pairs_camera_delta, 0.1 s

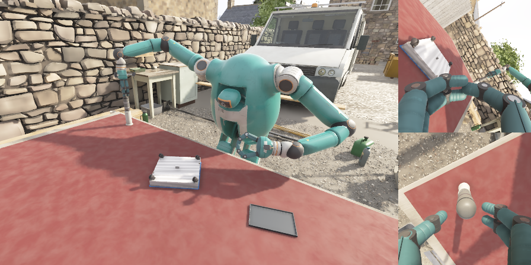R -486 -257 1296, -2 91 41, 51 36 -78, 55, tips 0 -37 146, 12 35 147, -12 35 147. L 157 53 847, -98 -9 15, 10 -99 12, 0, tips 0 5 130, 12 -4 130, -12 -4 131. Base. Camera 1312, 2 -90 -43

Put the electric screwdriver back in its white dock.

R: position x=+1 y=-20 z=-10 rotation rx=+0.0 ry=+0.1 rz=-0.2 grip=+1 thumb thumb_x=+0 thumb_y=-1 thumb_z=+0 index index_x=+0 index_y=+1 index_z=+0 middle middle_x=+0 middle_y=+0 middle_z=+0 | L: position x=+0 y=+0 z=+0 grip=+1 thumb thumb_x=+0 thumb_y=+0 thumb_z=+0 index index_x=+0 index_y=+0 index_z=+0 middle middle_x=+0 middle_y=+0 middle_z=+0
